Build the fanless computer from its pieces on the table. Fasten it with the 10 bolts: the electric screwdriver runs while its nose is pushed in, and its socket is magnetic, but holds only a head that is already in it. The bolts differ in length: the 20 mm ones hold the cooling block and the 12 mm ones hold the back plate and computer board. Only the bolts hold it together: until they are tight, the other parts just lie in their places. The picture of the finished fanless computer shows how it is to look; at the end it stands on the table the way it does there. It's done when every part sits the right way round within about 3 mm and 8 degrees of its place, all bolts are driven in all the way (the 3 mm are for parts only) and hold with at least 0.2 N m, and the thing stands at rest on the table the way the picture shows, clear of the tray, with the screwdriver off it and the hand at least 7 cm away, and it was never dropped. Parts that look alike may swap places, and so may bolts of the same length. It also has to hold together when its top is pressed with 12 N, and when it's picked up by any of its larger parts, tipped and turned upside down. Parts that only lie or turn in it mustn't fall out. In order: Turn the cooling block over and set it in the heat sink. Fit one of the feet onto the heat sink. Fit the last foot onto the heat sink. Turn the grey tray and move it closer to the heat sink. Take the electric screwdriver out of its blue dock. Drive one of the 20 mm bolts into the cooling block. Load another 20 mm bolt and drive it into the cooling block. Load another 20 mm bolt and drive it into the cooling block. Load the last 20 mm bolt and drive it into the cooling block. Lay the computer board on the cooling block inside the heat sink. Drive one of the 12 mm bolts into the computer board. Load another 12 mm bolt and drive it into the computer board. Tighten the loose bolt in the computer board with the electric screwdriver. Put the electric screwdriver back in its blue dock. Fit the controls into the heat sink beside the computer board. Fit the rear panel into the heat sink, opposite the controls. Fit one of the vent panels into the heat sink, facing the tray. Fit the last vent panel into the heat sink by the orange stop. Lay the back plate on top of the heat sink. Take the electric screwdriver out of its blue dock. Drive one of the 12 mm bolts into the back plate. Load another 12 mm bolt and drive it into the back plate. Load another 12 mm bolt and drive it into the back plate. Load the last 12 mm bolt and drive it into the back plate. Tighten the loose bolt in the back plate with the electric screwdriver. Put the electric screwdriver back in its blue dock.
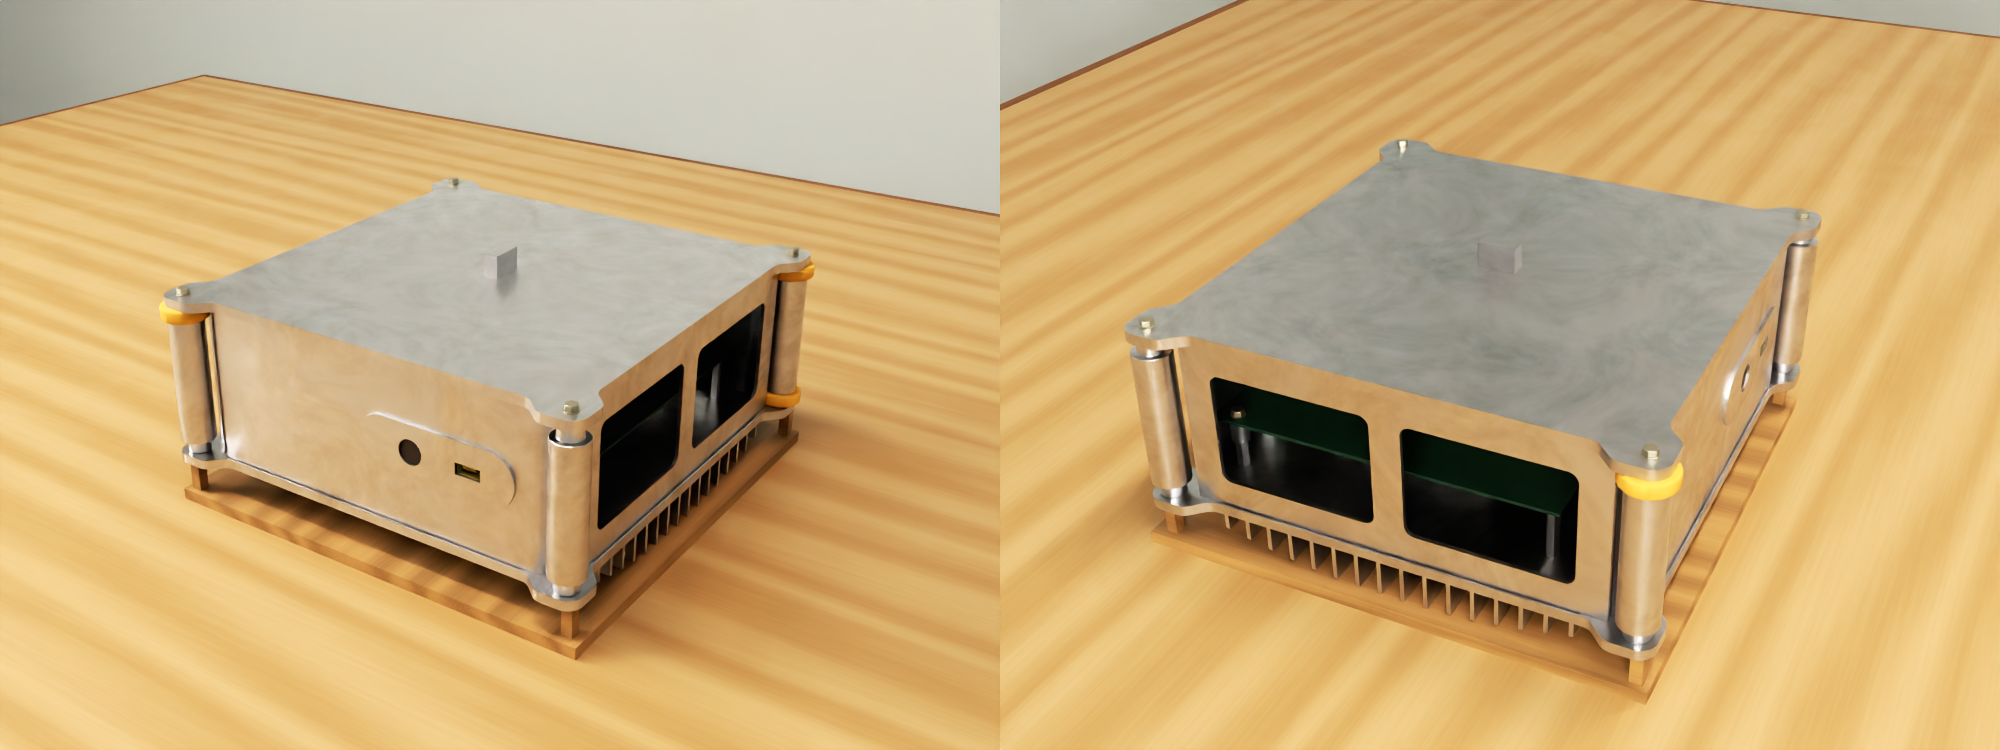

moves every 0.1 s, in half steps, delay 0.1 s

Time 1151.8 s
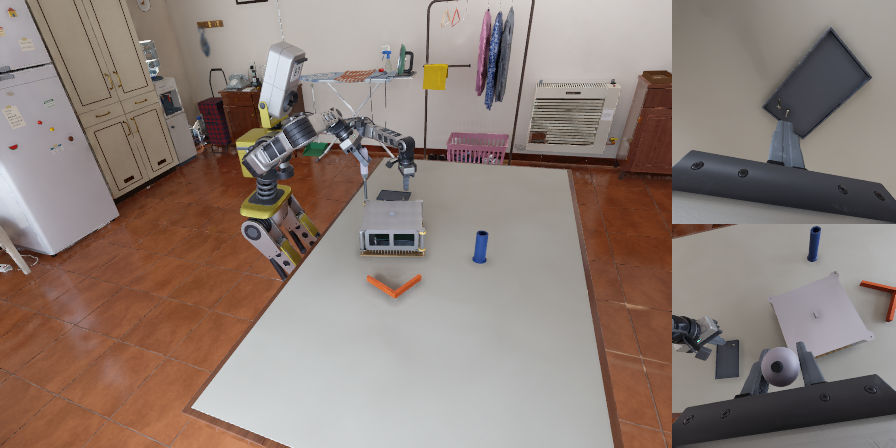C531 R520648604555582483471500404035e465593546 L564707655500600500488500599000e519646711

R498504500
R500508500
R500510500
R498510502
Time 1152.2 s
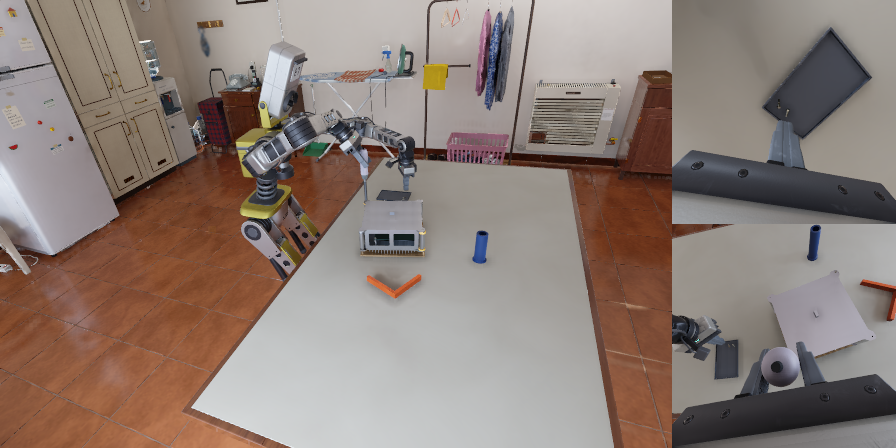C531 R520650604556581483471500404035e466594545 L564707655500600500488500599000e519646711

R498510502
hold
R500508500
hold
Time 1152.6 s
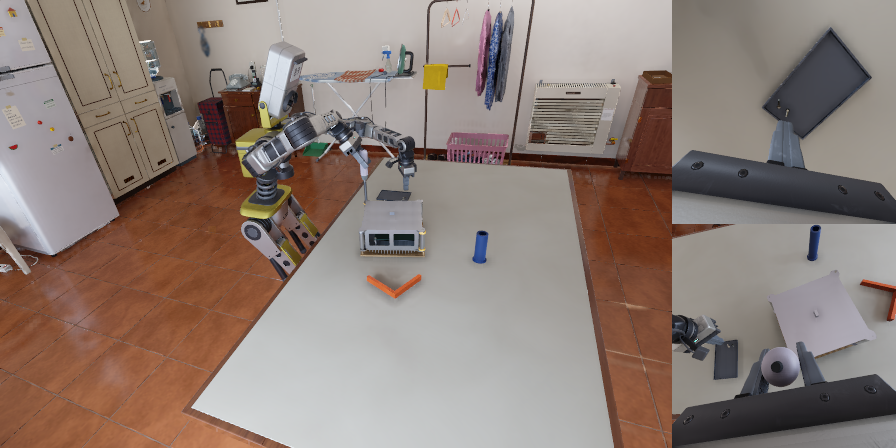C531 R519650604556581483471500404035e466594546 L564707655500600500488500599000e519646711

hold
hold
hold
R500508500
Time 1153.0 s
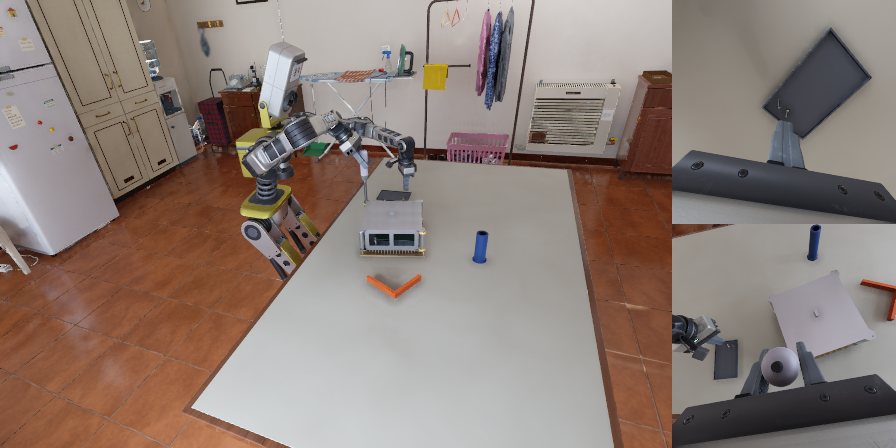C531 R519650604556581483471500404035e466594546 L564707655500600500488500599000e519646711

hold
hold
hold
hold
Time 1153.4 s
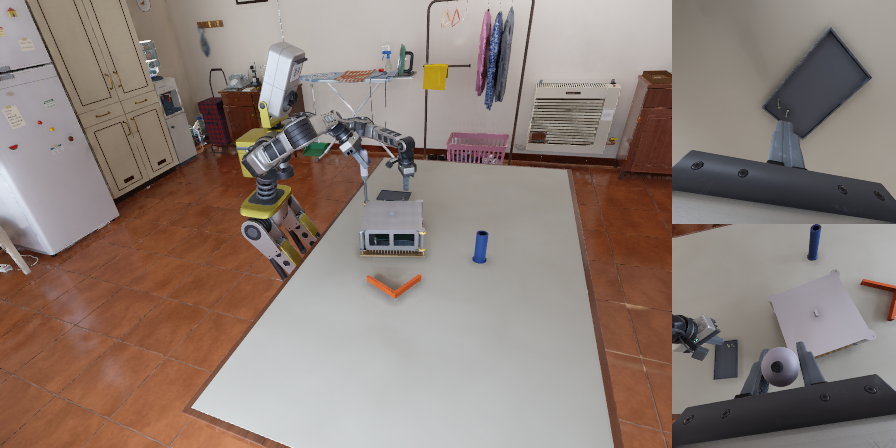C531 R519651604556581483471500404035e466594546 L564707655500600500488500599000e519646711

hold
R500508500
hold
hold
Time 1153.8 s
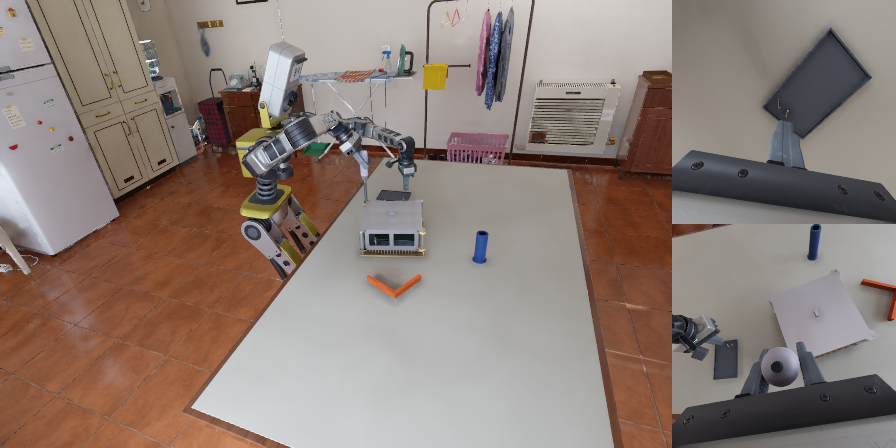C531 R519651604556581483471500404035e466594546 L564707655500600500488500599000e519646711

hold
hold
hold
hold
